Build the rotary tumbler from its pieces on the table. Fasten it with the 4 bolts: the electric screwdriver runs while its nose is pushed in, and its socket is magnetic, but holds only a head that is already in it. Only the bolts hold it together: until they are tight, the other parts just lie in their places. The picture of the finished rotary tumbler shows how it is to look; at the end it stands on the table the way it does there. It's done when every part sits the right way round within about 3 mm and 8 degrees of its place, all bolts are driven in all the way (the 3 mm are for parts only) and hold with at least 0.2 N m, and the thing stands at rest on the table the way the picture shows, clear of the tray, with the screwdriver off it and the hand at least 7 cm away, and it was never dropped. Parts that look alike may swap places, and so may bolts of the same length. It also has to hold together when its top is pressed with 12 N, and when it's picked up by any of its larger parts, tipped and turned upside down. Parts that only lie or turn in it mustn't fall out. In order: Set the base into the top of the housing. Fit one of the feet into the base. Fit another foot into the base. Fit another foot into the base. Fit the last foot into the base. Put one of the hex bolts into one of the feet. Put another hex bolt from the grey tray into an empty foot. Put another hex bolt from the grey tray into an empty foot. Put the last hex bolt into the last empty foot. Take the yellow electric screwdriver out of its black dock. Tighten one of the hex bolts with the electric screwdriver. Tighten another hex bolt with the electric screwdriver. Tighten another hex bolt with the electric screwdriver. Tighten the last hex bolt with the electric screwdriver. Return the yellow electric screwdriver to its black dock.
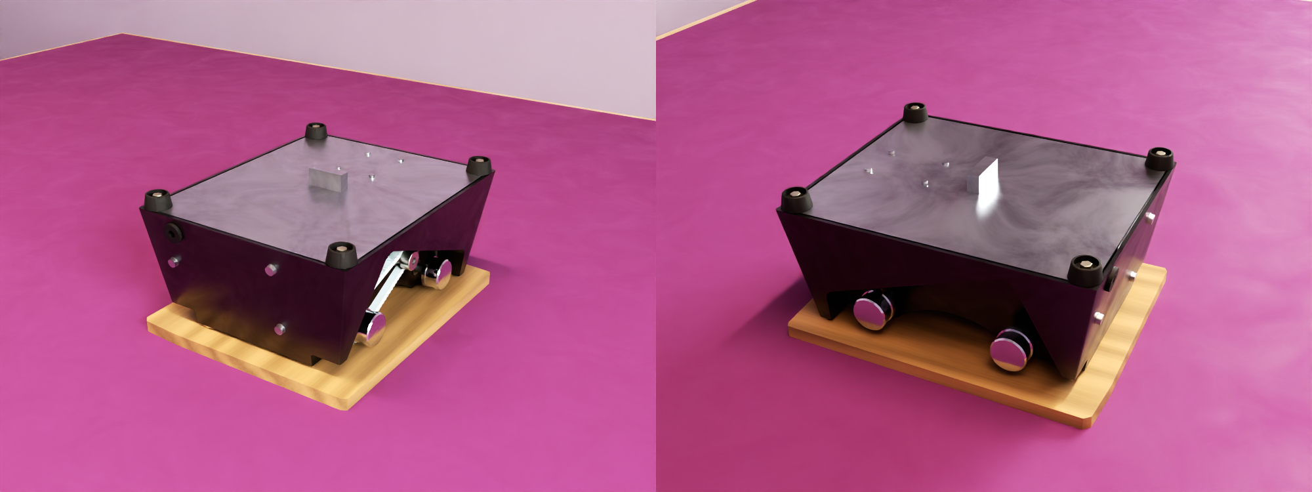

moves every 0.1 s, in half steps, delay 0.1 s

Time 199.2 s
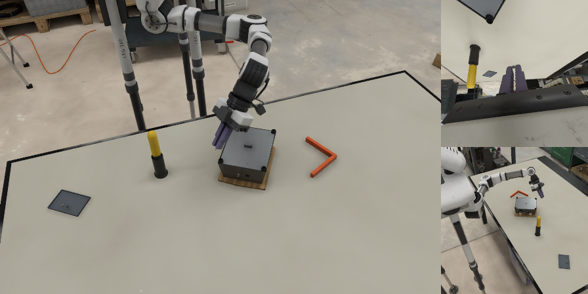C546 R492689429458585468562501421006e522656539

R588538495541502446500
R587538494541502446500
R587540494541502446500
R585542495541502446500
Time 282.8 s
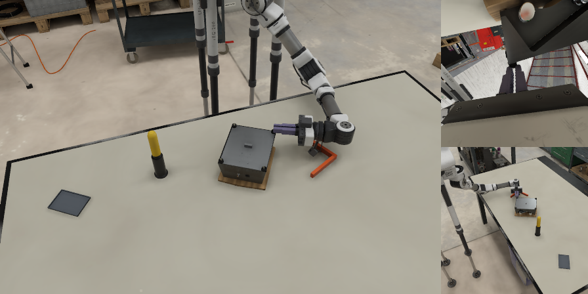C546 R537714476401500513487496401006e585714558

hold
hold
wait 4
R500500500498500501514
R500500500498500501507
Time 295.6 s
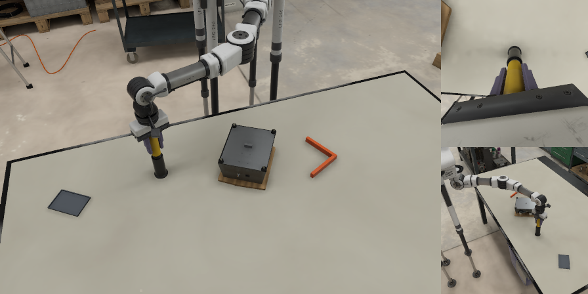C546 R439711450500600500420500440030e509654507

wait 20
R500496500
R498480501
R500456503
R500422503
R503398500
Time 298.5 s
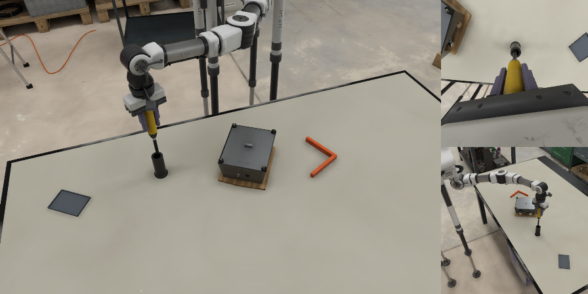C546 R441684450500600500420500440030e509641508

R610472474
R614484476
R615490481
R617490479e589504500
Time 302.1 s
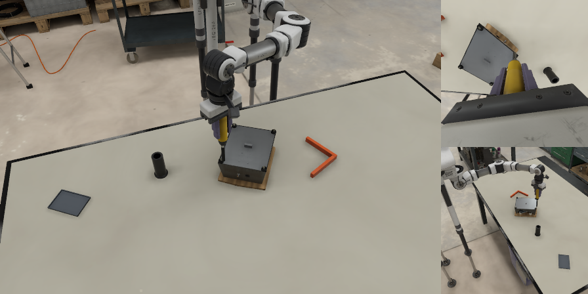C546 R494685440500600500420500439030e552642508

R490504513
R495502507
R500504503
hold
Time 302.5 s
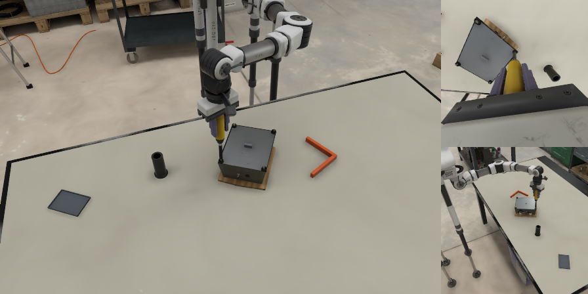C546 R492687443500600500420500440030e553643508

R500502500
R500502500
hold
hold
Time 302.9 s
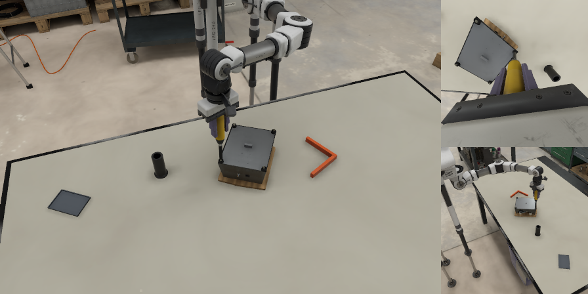C546 R492687443500600499420500440030e553643508

hold
hold
hold
hold
hold
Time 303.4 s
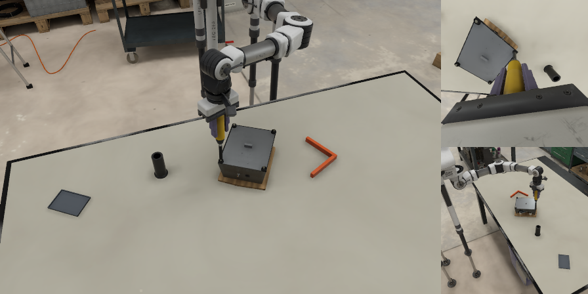C546 R492687443500600499420499440030e553643508

hold
R500500500e498484501
hold
hold
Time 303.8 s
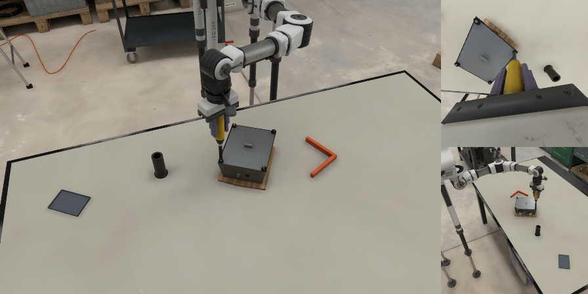C546 R492687443500600499420500440030e553642508

hold
hold
hold
R499500498
hold
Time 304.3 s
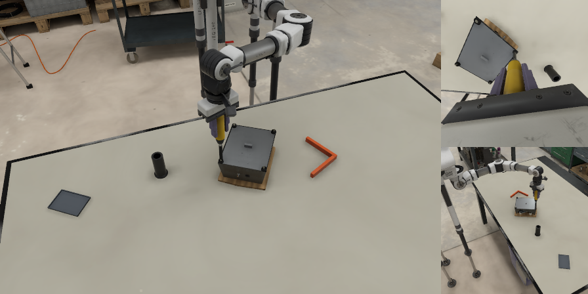C546 R492687443500600500420500440030e553641509

hold
hold
hold
hold
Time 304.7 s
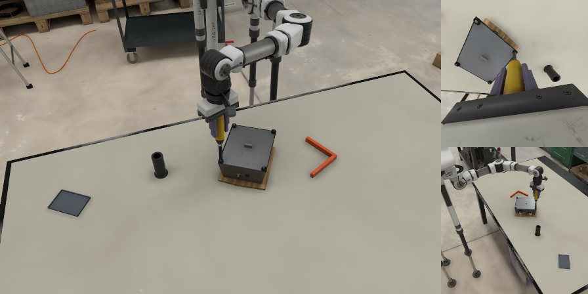C546 R492687443500600500420500440030e553641509

R500498500
hold
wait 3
Re501488502
hold
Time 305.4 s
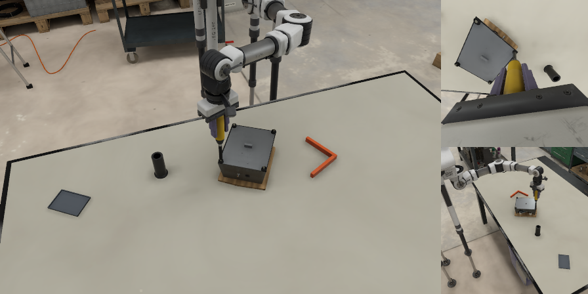C546 R492687443500600500420500440030e553641509

hold
hold
hold
hold
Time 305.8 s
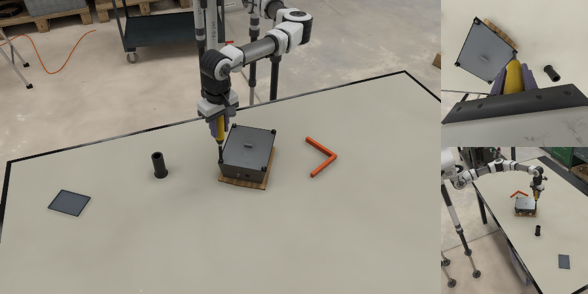C546 R492687443500600500420500440030e553640509

hold
hold
hold
hold
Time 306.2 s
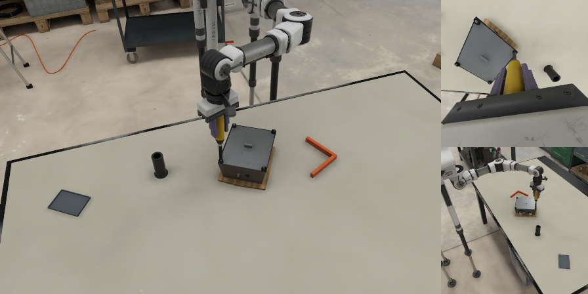C546 R492687443500600500420500440030e553640509

hold
hold
R500500500
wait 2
R500502500
hold
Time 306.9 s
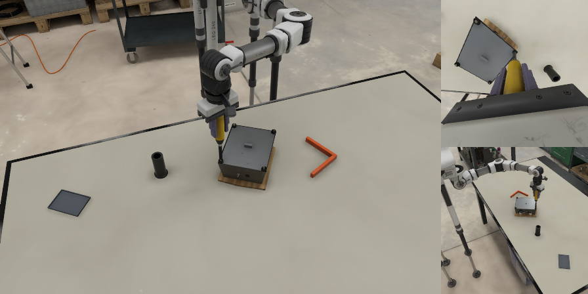C546 R492687443500600500420500440030e553640509

R500500500
R501500502
hold
hold
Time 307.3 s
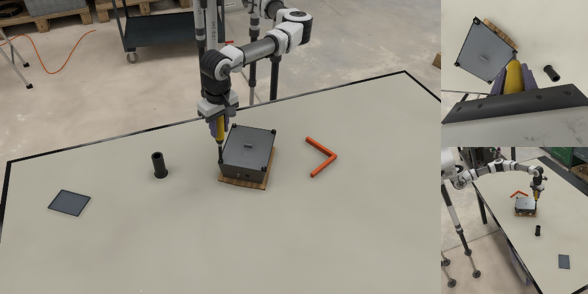C546 R492687443500600499420500440030e553640509

hold
hold
hold
hold
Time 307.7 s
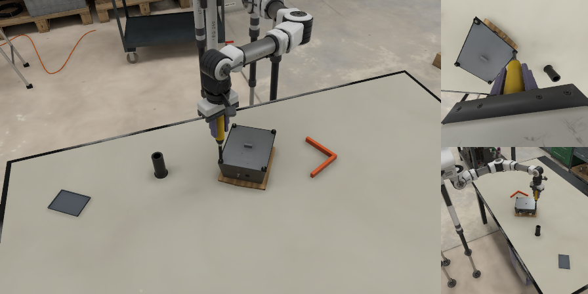C546 R492687443500600499420500440030e553640509

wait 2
R500502500
R500508500
R500512500
hold
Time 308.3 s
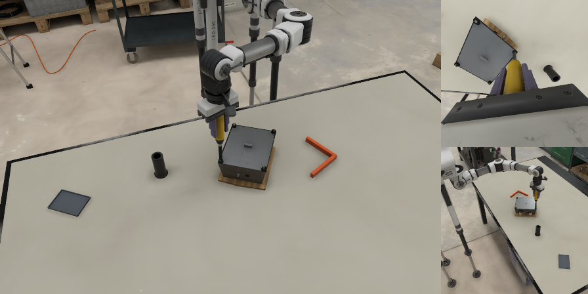C546 R492687443500600499420499440030e553640509

hold
hold
R500508500
R500510500
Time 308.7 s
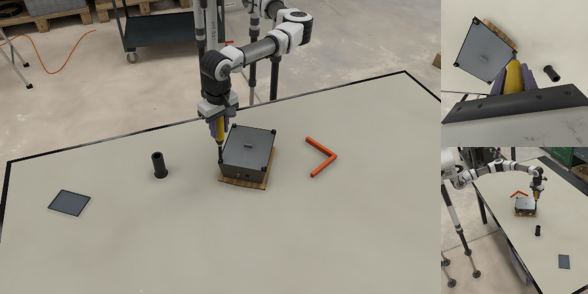C546 R492688443500600499420499440030e553640509

hold
hold
hold
R501510502
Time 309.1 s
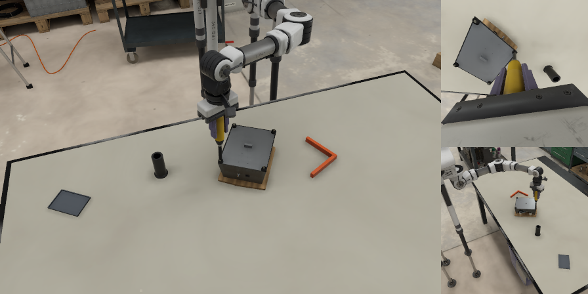C546 R492688443500600499420499440030e553640509

hold
hold
hold
hold
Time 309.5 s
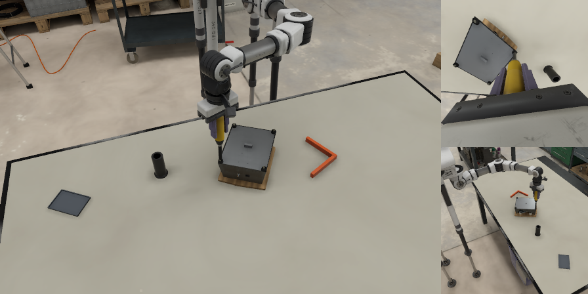C546 R492688443500600499420499440030e554640509

R502510499
hold
hold
hold
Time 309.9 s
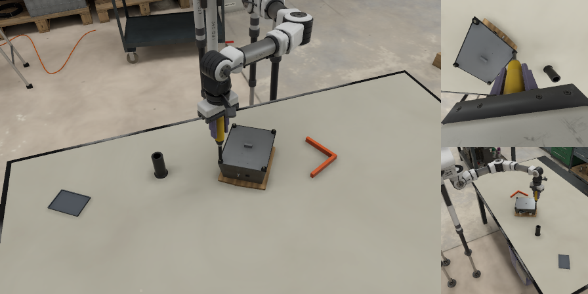C546 R492688443499600499420499440030e554640509

hold
hold
hold
hold
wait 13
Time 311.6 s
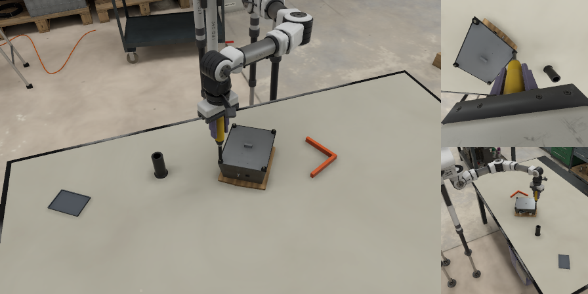C546 R492688443499600499420499440030e554640509

hold
hold
Re498476504
hold
R501510502
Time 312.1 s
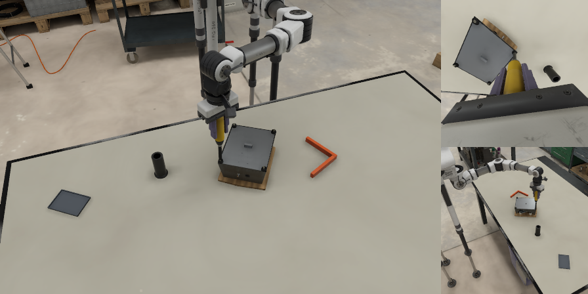C546 R492688443499600499420499440030e553639509

hold
hold
hold
hold
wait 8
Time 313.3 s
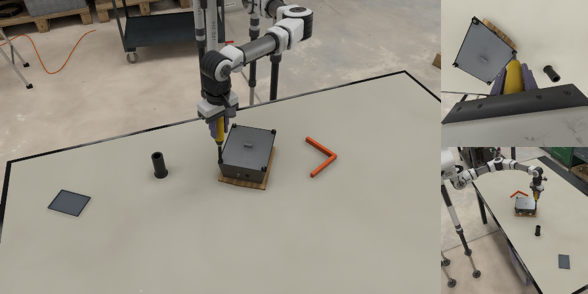C546 R492688443499600499420499440030e554637509

R503500500
R501488502
R503478497
R506474492
R510476487502500499500
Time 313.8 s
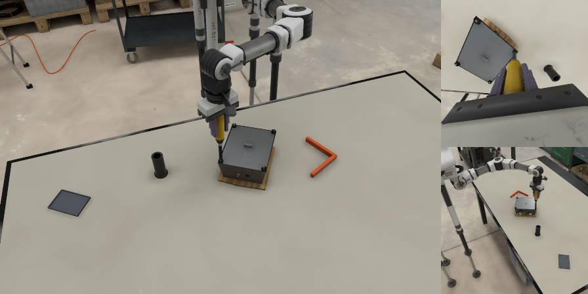C546 R492686443500600500420500439030e553636509

R511488485
R507496489
R503498495
hold
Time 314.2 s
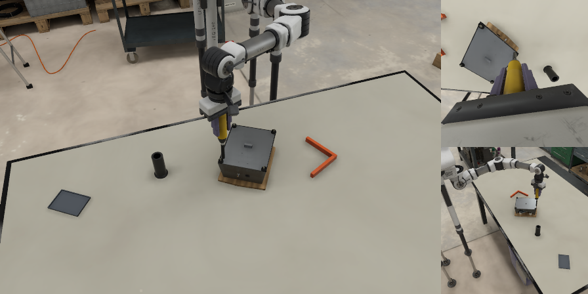C546 R494684440501600501420501439030e551635509

hold
hold
hold
hold
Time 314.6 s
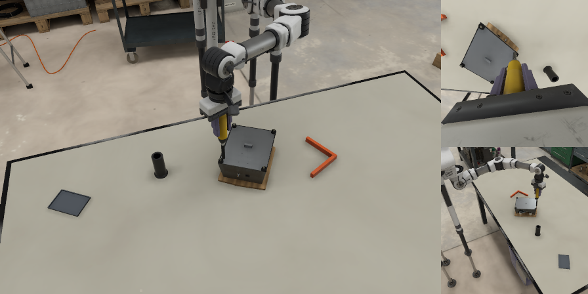C546 R494683440501600500420501439030e551635509

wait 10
R497500503
R489500512
R484500519
R486500515
R495502507
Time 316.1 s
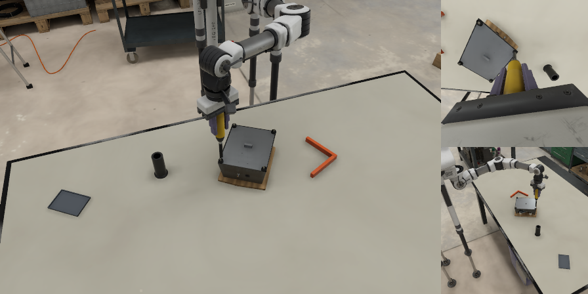C546 R492684442501600500420501440030e551635509

R498504501
R500504500
hold
hold
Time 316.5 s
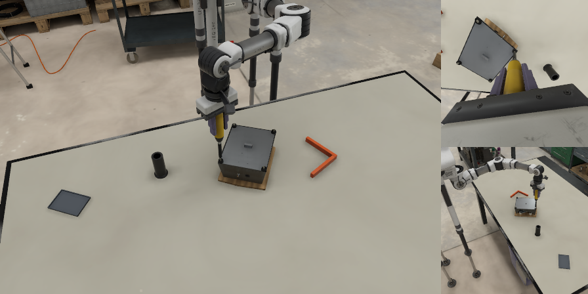C546 R492685443501600501420501439030e552635509

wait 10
R502500499
hold
R502502499
hold
R501502502
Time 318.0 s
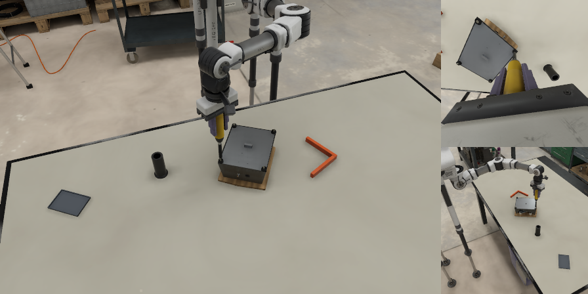C546 R492685442501600501420501439030e552635509

R501502502
R500504500
R500504500
hold
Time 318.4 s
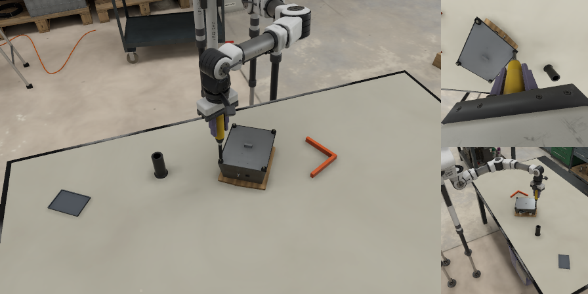C546 R492686442501600500420501439030e552636509

hold
R500498500
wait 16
R498498501
R496498501
hold
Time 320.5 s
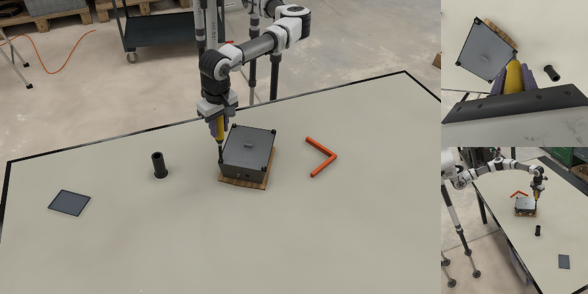C546 R492687442501600501420501439030e552636509

R498500501
R500502500
R500504500
hold
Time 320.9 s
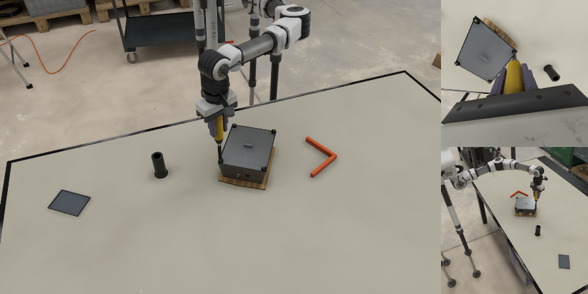C546 R491687443501600500420501439030e552636509

R500502500
hold
hold
R500500500
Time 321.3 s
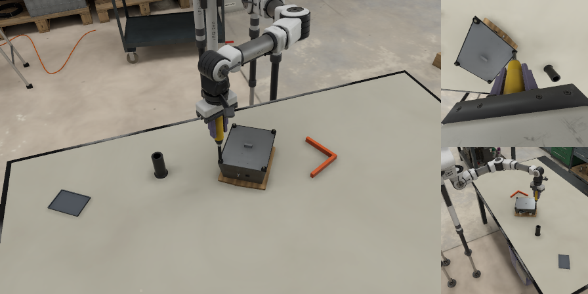C546 R492687443501600501420501439030e552636509

hold
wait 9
R502500499
hold
R504498499
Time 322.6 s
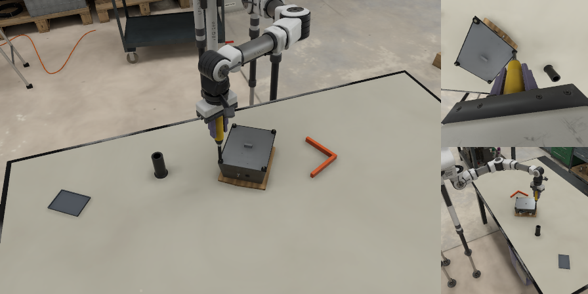C546 R492687442500600501420501440030e552636509

hold
R503500500
hold
R500500500
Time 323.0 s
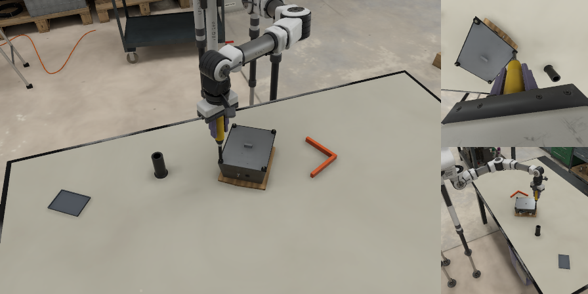C546 R492687442500600500420501440030e552636509

hold
hold
hold
hold
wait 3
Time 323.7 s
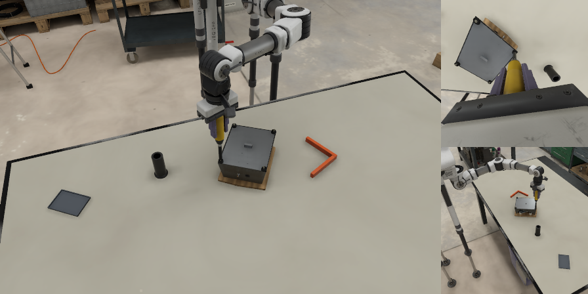C546 R492687442500600501420501439030e552636509

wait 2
R500502500
R500508500
R500512500
hold
